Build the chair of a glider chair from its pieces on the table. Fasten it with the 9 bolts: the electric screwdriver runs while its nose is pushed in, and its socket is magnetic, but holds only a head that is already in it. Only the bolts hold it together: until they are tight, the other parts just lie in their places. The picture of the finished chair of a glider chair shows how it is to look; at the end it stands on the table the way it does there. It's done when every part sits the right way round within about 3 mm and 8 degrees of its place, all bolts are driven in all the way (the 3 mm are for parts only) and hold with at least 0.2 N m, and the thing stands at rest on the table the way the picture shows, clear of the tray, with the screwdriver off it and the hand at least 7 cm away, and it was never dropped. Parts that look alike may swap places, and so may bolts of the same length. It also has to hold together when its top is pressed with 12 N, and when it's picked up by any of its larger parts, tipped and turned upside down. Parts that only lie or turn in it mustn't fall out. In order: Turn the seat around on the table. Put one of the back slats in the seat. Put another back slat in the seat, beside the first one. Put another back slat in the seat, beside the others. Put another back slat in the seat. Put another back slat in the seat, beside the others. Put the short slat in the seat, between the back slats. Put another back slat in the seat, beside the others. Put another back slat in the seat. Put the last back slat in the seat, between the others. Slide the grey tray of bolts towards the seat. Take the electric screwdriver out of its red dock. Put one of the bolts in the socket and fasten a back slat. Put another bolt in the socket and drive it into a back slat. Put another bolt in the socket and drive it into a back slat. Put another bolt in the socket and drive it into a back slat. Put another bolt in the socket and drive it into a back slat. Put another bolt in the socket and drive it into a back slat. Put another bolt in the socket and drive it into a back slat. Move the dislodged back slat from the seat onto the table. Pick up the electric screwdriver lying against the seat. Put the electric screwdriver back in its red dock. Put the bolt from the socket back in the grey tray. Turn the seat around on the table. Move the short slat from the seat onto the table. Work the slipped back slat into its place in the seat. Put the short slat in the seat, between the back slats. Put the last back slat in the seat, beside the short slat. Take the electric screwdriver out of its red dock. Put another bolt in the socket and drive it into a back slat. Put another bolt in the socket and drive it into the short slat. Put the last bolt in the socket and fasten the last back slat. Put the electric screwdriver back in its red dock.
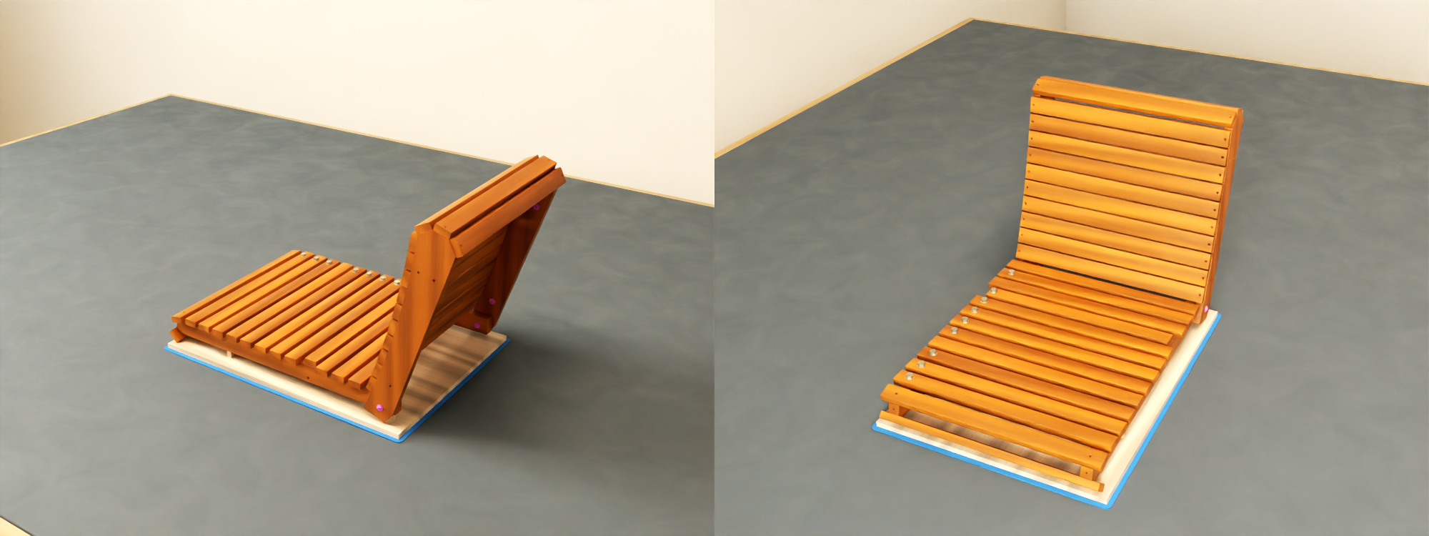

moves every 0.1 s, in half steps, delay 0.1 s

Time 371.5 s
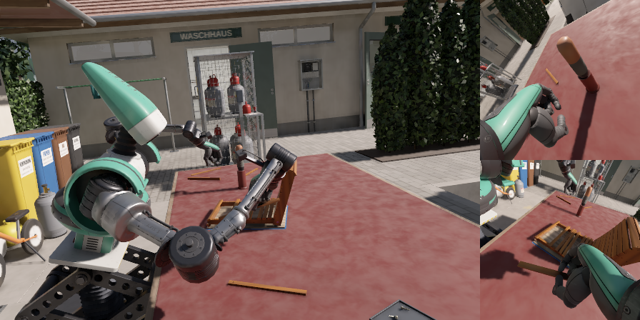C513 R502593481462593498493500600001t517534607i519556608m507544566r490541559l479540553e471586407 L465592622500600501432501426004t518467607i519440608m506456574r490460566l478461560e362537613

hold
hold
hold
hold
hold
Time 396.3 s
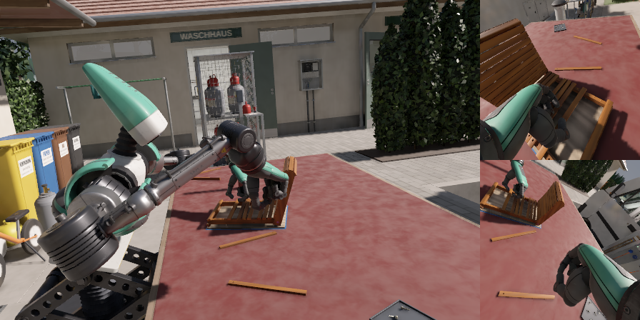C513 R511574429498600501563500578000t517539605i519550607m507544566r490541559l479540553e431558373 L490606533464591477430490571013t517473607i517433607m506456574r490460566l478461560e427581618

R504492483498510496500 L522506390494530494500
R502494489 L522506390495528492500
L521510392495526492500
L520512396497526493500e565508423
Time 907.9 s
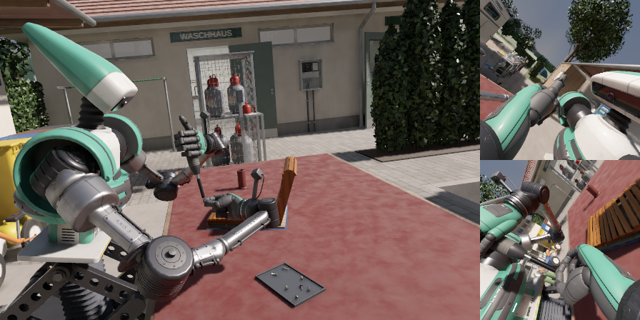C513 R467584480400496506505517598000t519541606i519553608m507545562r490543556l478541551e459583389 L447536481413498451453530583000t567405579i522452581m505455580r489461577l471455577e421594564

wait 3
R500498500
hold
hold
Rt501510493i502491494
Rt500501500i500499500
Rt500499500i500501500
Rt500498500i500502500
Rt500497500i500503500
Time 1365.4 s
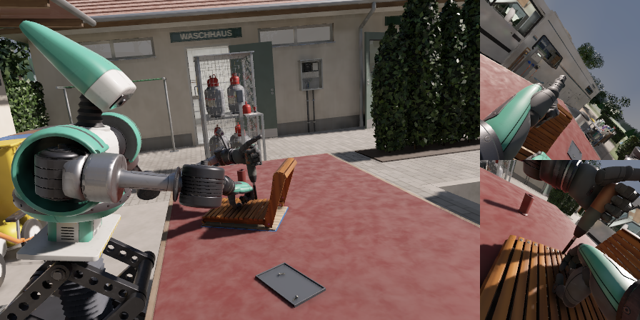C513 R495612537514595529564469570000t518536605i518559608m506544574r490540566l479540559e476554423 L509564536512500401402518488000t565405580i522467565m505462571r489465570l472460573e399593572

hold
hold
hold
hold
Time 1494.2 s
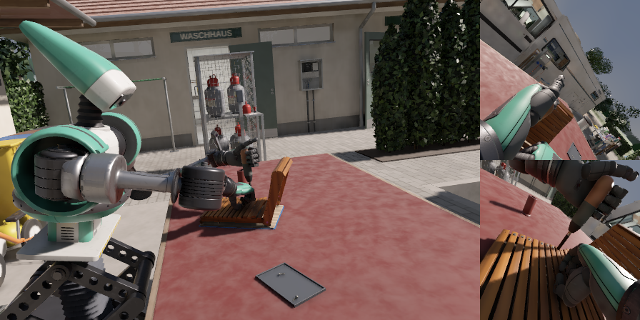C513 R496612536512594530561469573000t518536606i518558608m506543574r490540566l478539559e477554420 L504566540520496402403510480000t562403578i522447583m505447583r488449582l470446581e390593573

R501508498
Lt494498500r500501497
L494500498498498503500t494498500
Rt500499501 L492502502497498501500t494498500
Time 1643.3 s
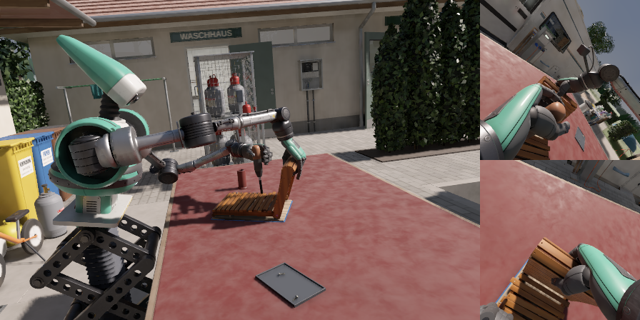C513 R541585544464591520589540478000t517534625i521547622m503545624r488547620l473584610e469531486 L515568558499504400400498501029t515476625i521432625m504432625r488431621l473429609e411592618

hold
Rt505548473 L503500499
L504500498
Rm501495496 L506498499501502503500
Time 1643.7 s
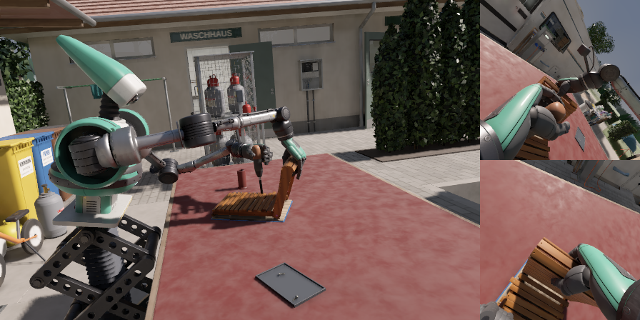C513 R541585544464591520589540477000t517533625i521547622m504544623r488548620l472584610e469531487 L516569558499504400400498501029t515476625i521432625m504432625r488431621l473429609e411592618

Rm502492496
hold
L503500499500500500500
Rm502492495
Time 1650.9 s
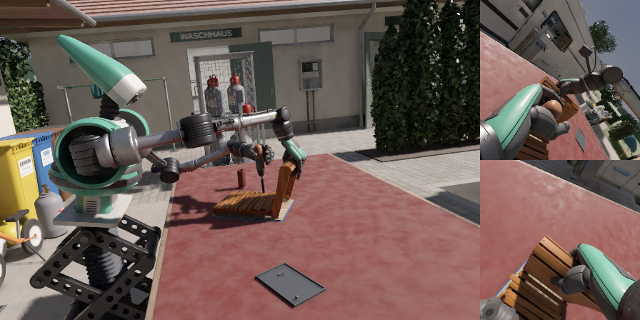C513 R541585544464591520589540477000t520534625i521548623m504544623r488547620l473584610e469531486 L517568558499505400400496500029t515476625i521432625m504432625r488431621l473429609e413591618

hold
Rm501494496
Rm501492495
hold
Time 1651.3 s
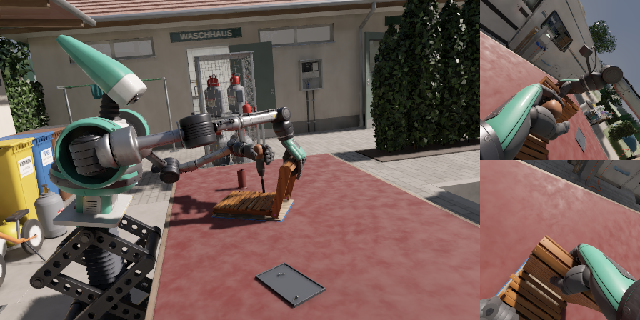C513 R541585544464591520589540477000t520534625i521548623m504544623r488546619l473584610e469531486 L517568558499504400400496500029t515476625i521432625m504432625r488431621l473429609e413591618

Rm499491495
hold
hold
hold
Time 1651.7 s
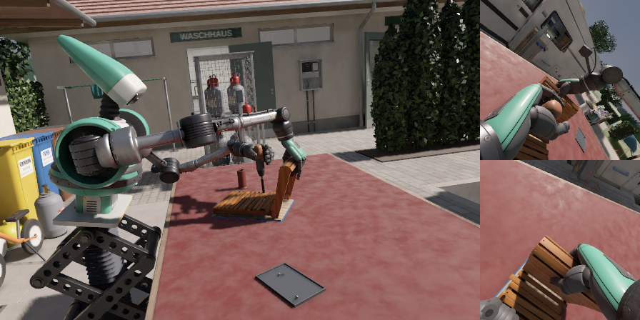C513 R541585544464591520589540477000t520534625i521548623m505544623r489546619l473584610e469531486 L517568558499505400400496500029t515476625i521432625m504432625r488431621l473429609e413591618

hold
hold
hold
hold
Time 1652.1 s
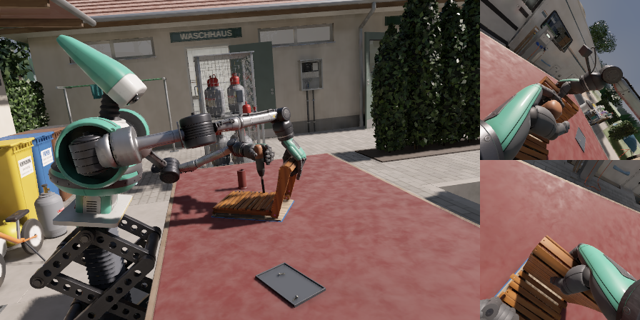C513 R541585544464591520589540477000t520534625i521548623m505545623r489546619l473584610e469531486 L517568558499505400400496500029t515476625i521432625m504432625r488431621l473429609e413591618

hold
hold
hold
hold
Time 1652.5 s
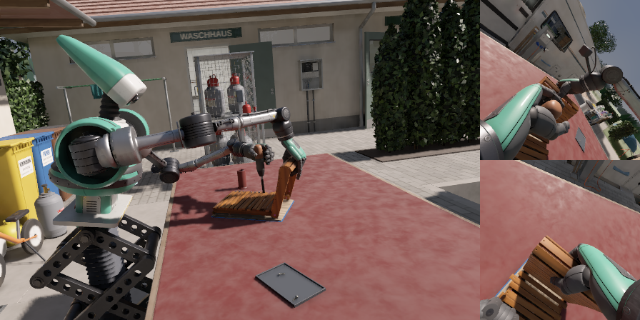C513 R541585544464591520589540477000t520534625i521548623m505544623r489546619l473584610e469531486 L517568558499505400400496500029t515475625i521432625m504432625r488431621l473429609e413591618

hold
hold
hold
hold
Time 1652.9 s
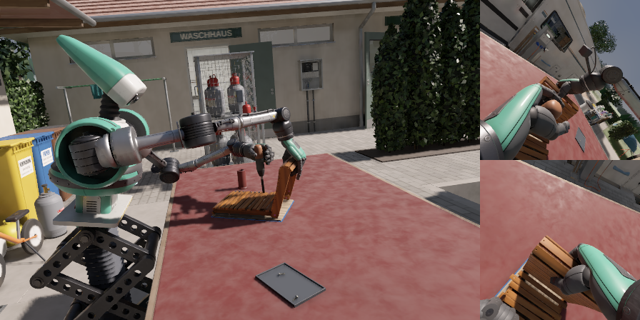C513 R541585544464591520589540477000t520534625i521548623m505545623r489546619l473584610e469531486 L517568558499505400400496500029t515476625i521432625m504432625r488431621l473429609e413591618

hold
hold
hold
hold
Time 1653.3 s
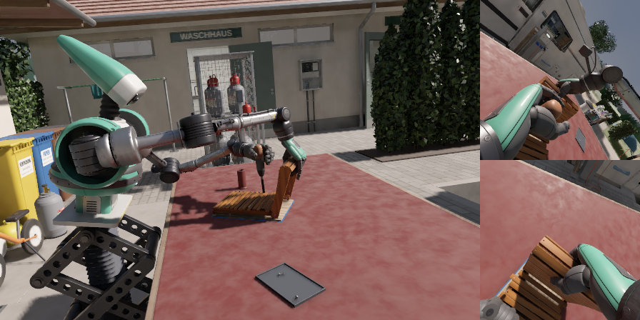C513 R541585544464591520589540477000t520534625i521548623m505545623r489546619l473584610e469532487 L517568558499505400400496500029t515476625i521432625m504432625r488431621l473429609e413591618

hold
hold
hold
hold
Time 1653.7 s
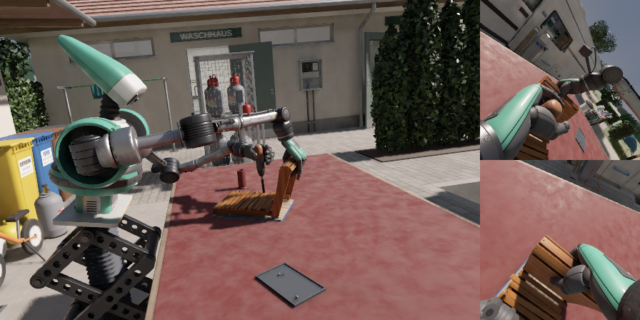C513 R541585544464591520589540477000t520534625i521548623m505545623r489546619l473584610e469532486 L517569558499505400400496501029t515476625i521432625m504432625r488431621l473429609e413591618

hold
hold
hold
Lt500497500i500501500m500501500l500501500
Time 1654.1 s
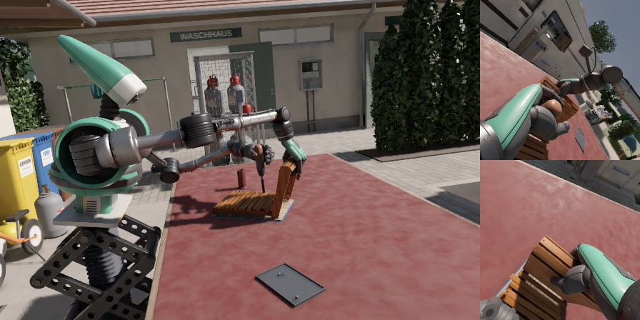C513 R541585544464591520589540477000t520534625i521549623m505545623r489546619l473584610e469532486 L517568558499504400400496500029t515476625i521432625m504432625r488431621l473429609e413591618

L502498497t500494500i500505500m500505500r500504500l500505500
L503498495502502501500t500494500
L507498493t500496500i500502500m500502500r500505500l500505500
L507498493t501486497i500505499m500503499
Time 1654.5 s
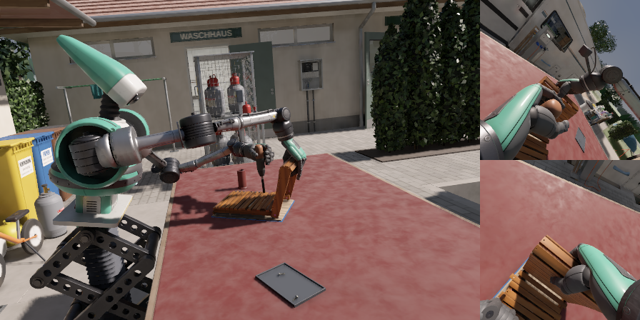C513 R541585544464591520589540477000t520535625i521549623m505545623r489546619l473584610e469532486 L517568558499505400400496501022t515473625i521436625m504436625r488434621l473433609e413591618

L507498493502500501500t503476492i499511497m500505498
Lt503473490i499512496m500507497
L502498497502502501500t500505502i500497501m500499501l500499500
Lt499511504l499500500
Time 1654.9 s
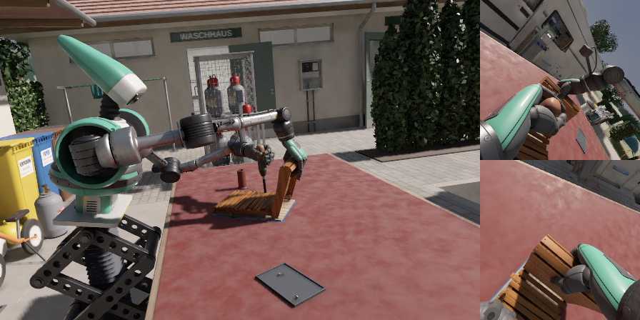C513 R542585543464591520589540477000t520535625i521549623m505545624r489546619l473584610e469532486 L518569557500505400400495500000t516457620i520444623m504441624r488437621l473435609e414591618

hold
Lt500504501
hold
hold
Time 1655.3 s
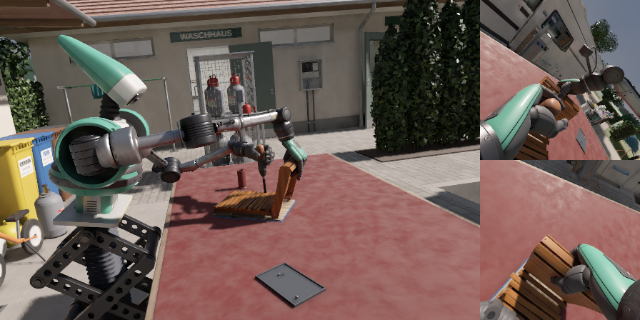C513 R542585543464591520589540477000t520535625i521549624m505545624r489546619l473584610e469532486 L518569557500506400400495500017t514470624i521438625m504438625r488437621l472435609e414590618

Ri498480489
Ll501500500
Ri498481490
hold
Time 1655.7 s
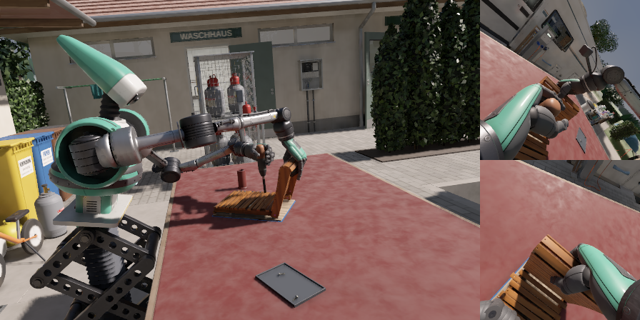C513 R542585543464591520589540477000t520535625i521549623m505545624r489546619l473584610e469532486 L518569557500506400400495500018t514471625i521438625m504438625r488437621l472435609e414590618

L502498497
hold
hold
hold
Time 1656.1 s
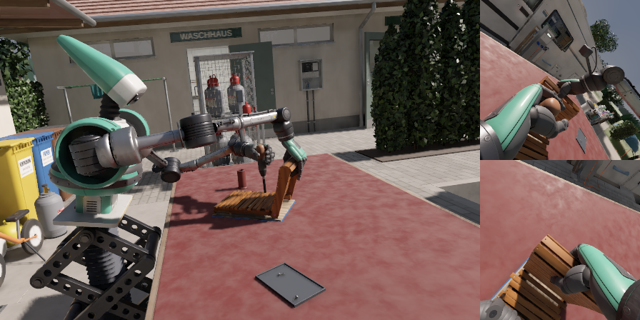C513 R542585543464591520589540477000t520535625i521549623m505545624r489546619l473584610e469532486 L519569557500506400400495500018t514471625i521438625m504438625r488437621l473435609e414590618

L502498497
L504498493
L505498492501502503500
L507498490
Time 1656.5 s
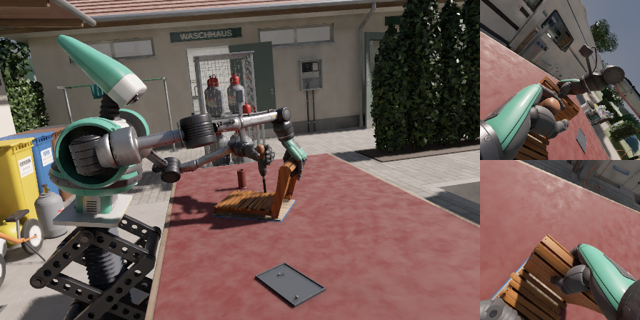C513 R542585543464591520589540477000t520535625i521549623m505545624r489546619l473584610e469532486 L519569557500506400400495500019t514471625i521438625m504438625r488437621l473435609e414590618

L507498490
L505498492502504501500
L503498492
Rm501490494
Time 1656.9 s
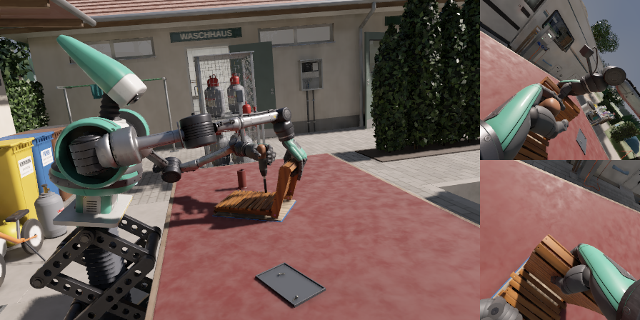C513 R542586543464591520589540477000t520536625i521550623m505545624r489546619l473584610e469532486 L520569556500506400400494499019t514472625i521438625m504438625r488437621l473435609e415590617

hold
Rm501490494
hold
hold
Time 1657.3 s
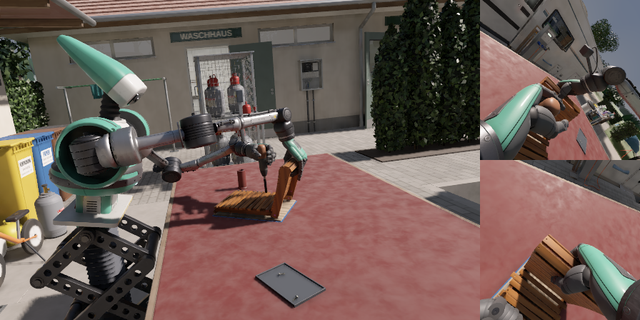C513 R542586543464591521588540476000t519536625i521550624m504545624r488545619l473584610e469532486 L520569556500506400400494500019t514472625i521438625m504438625r488437621l473435609e415590617

hold
Rt503544474
Ri498479489
hold
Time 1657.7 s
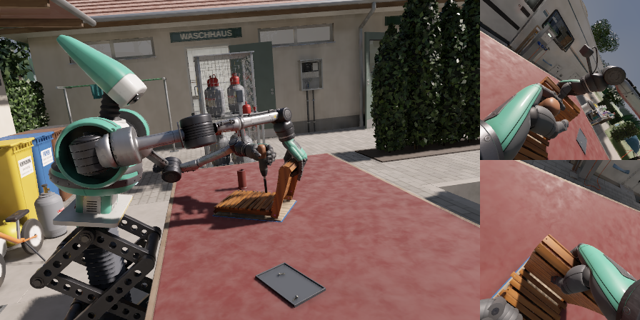C513 R542586543464591521588540476000t519536625i521550624m504546624r489546619l473584610e469532486 L520569556500506400400494500019t514472625i521438625m504438625r488437621l473435609e415590617

hold
Rt504544474 L503498492
L505498492
L507498490503504502500
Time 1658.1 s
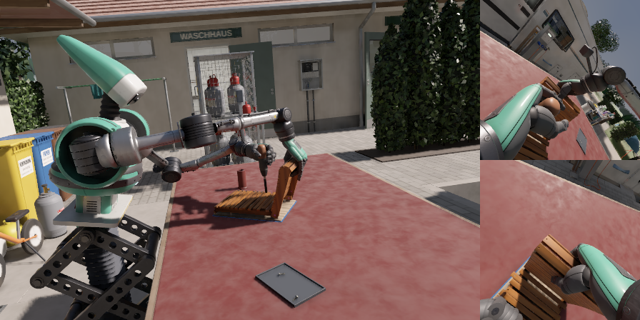C513 R542586543464591520588540476000t519536625i520550624m504546624r489546619l473584610e469532486 L520569556500506400400494500019t514472625i521438625m504438625r488437621l473435609e415590617

L508498488
L508496488502504504500
hold
Rt503545473i499480490m501491494
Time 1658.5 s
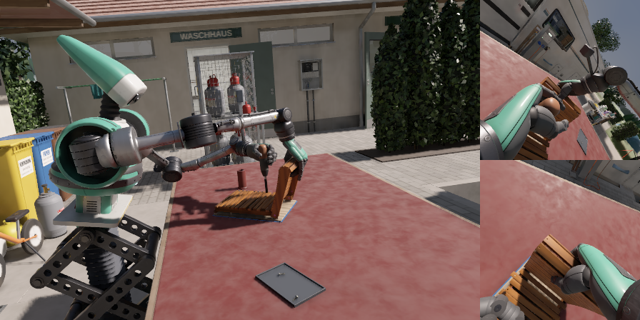C513 R542586542464591520588540476000t519536625i520550624m504546624r489546619l473584610e469532486 L521569556500507400400493499019t514472625i521438625m504438625r488437621l473435609e416590617

L501498491
L501498491502504501500
hold
Rm500489494
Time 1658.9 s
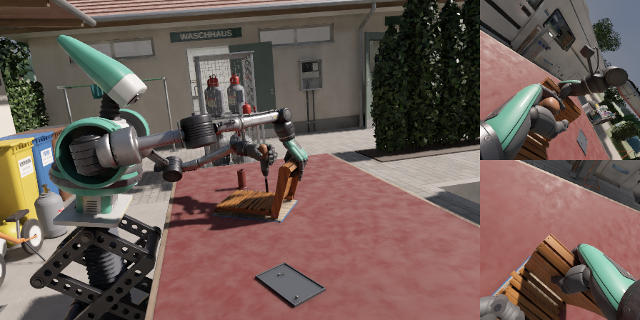C513 R542586542464591520588540476000t519537624i520550624m505547624r489546619l473584610e469532486 L521568555500506400400493499019t514472625i521438625m504438625r488437621l473435609e416590617

hold
hold
hold
hold
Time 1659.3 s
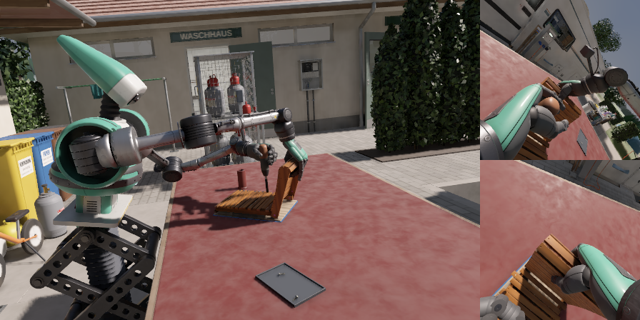C513 R542586543464591521588540476000t519537624i520551624m504546624r489546619l473584610e469532486 L521568555501506400400493499019t514472625i521438625m504438625r488437621l473435609e416590617

hold
hold
hold
hold
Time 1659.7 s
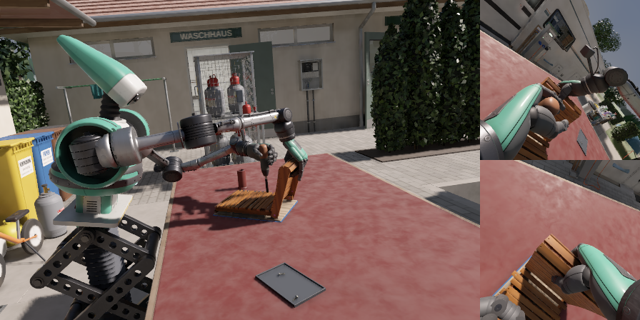C513 R542586543464591521588541476000t518537624i520551624m504546624r489546619l473584610e469532486 L521568555501506400400493499019t514472625i521438625m504438625r488437621l473435609e416590617

hold
hold
hold
hold
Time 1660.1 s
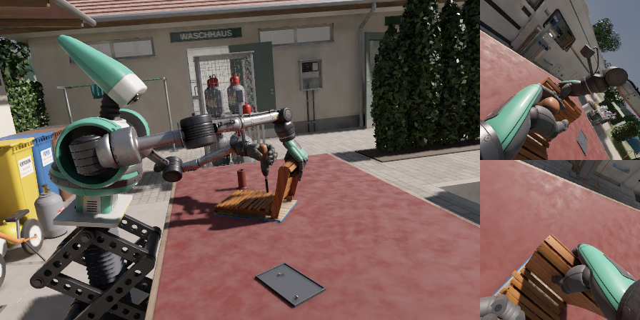C513 R542586543464591521588541476000t518537624i520551624m503546624r489546619l473584610e469532486 L521568555501506400400493499019t514472625i521438625m504438625r488437621l473435609e416590617

hold
hold
hold
hold
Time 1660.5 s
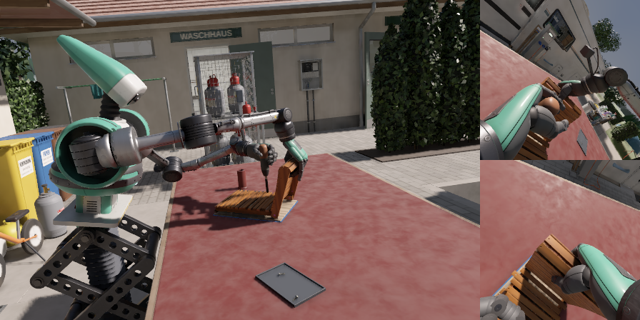C513 R542586543464591521588541476000t518537624i520551624m503546625r489546619l473584610e469532486 L521568555501506400400493499019t514472625i521438625m504438625r488437621l473435609e416590617

hold
hold
hold
hold
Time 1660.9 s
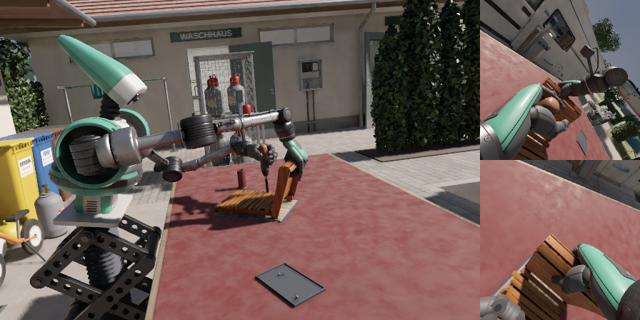C513 R542586543464591521588541476000t518537624i520551624m503546625r489546619l473584610e469532486 L521568555501506400400493499019t514472625i521438625m504438625r488437621l473435609e416590617

hold
L501498491
hold
hold
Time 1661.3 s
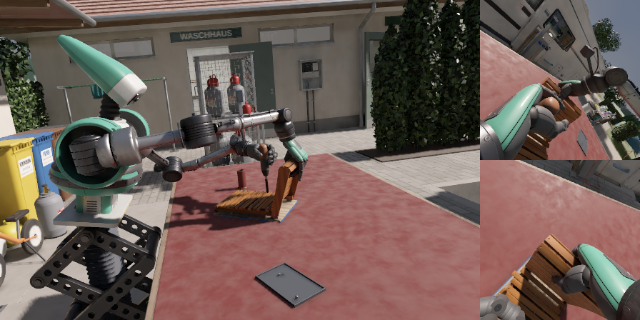C513 R542586543464591521588541476000t518537624i520551624m503546625r489546619l473584610e469532486 L521568555501506400400493499019t514472625i521438625m504438625r488437621l473435609e416590617

hold
hold
hold
hold
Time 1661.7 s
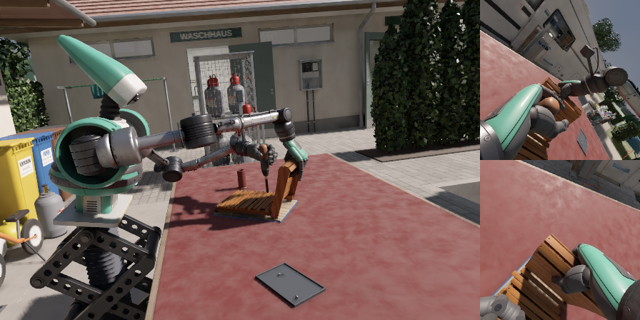C513 R542586542464591521588541476000t518537624i520551624m503546625r489546619l473584610e469532486 L521568555501506400400493499019t514472625i521438625m504438625r488437621l473435609e416590617

hold
hold
hold
hold
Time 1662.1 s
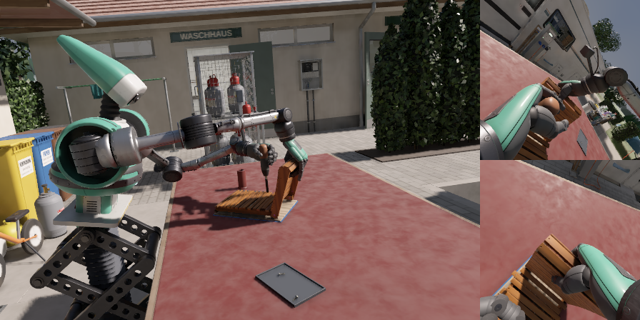C513 R542586542464591521588541476000t518537624i520551624m503547625r489546619l473584610e469532486 L521568555501506400400493499019t514472625i521438625m504438625r488437621l473435609e416590617

hold
hold
hold
hold
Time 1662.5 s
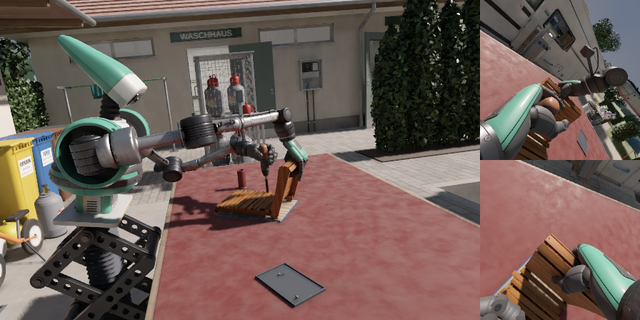C513 R542586542464591521588541476000t518537624i520551624m503547625r489546619l473584610e469532486 L521568555501506400400493499019t514472625i521438625m504438625r488437621l473435609e416590617

hold
hold
hold
hold
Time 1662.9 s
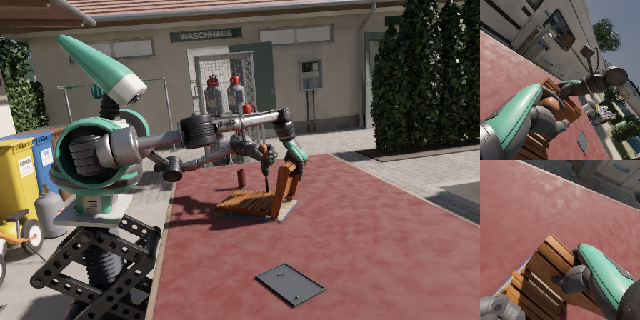C513 R542586542464591521588541476000t518537624i520551624m503547625r489546619l473584610e469532486 L521568555501507400400493499019t514472625i521438625m504438625r488437621l473435609e416590617

hold
hold
hold
hold
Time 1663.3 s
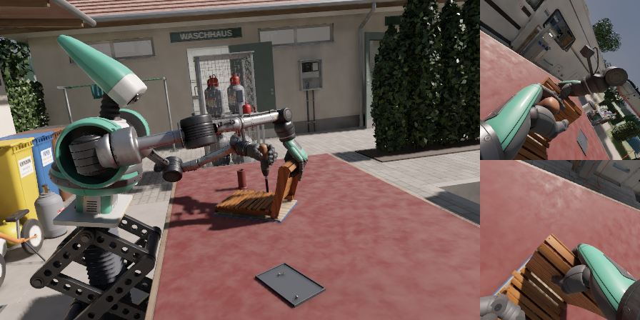C513 R542586542464591521588541476000t518537624i520551624m503547625r489546619l473584610e469532486 L521568555501506400400493499019t514472625i521438625m504438625r488437621l473435609e416590617

hold
hold
hold
hold
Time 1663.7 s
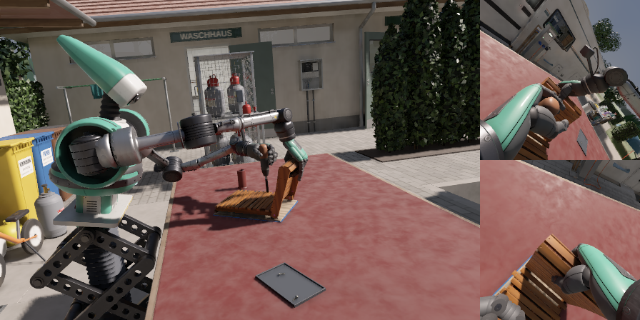C513 R542586542464591521588541476000t518537624i520551624m503547625r489546619l473584610e469532486 L521568555501506400400493499019t514472625i521438625m504438625r488437621l473435609e416590617

hold
hold
hold
hold
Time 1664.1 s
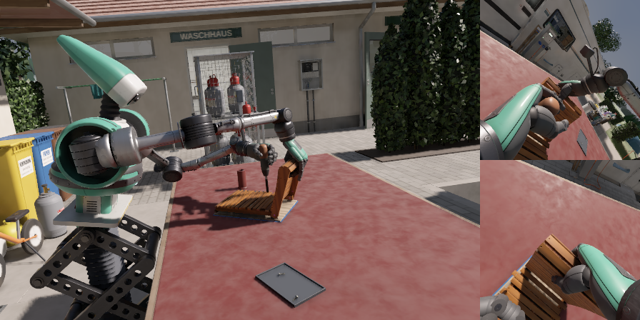C513 R542586542464591521588541476000t518537624i520551624m503547625r489546619l473584610e469532486 L521568555501506400400493499019t514472625i521438625m504438625r488437621l473435609e416590617

hold
hold
hold
hold
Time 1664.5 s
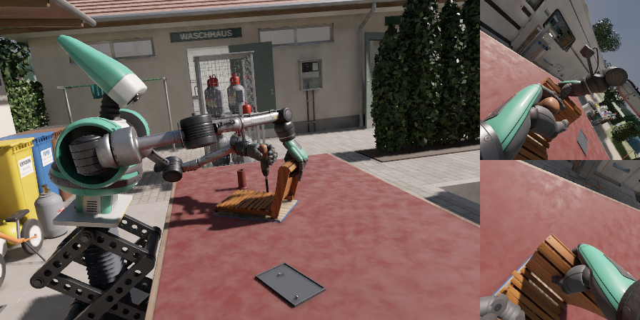C513 R542586542464591521588541476000t518537624i520551624m503547625r489546619l473584610e469532486 L521568555501506400400493499019t514472625i521438625m504438625r488437621l473435609e416590617

hold
hold
hold
hold
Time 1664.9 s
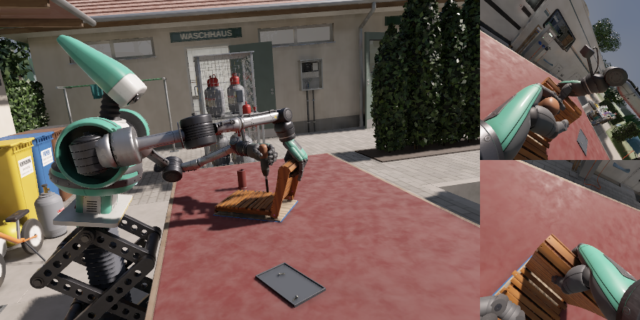C513 R542586542464591521588541476000t518537624i520551624m503547625r489546619l473584610e469532486 L521568555501507400400493499019t514472625i521438625m504438625r488437621l473435609e416590617

hold
hold
hold
hold
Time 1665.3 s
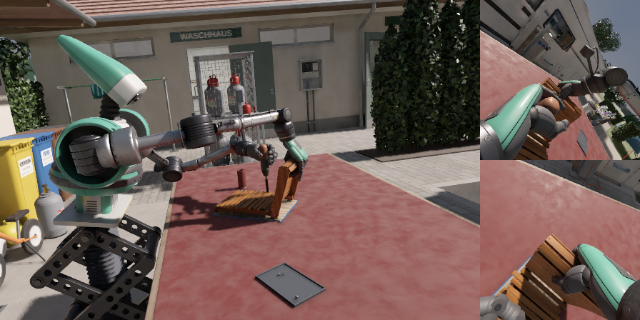C513 R542586542464591521588541476000t518537624i520551624m503547625r489546619l473584610e469532486 L521568555501507400400493499019t514472625i521438625m504438625r488437621l473435609e416590617

hold
hold
hold
hold
